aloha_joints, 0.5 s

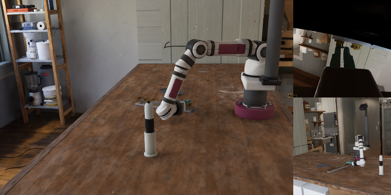R joints -31 77 78 -86 124 -67, 307 -3 48, -30 -94 -14, 95 -28 -12, 6. Camera 206 1356 516, 20 -93 -31, -98 -20 -4
[-0.539, 1.351, 1.368, -1.494, 2.167, -1.164, 0.08]

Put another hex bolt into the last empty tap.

[-0.540, 1.363, 1.352, -1.505, 2.185, -1.186, 0.05]
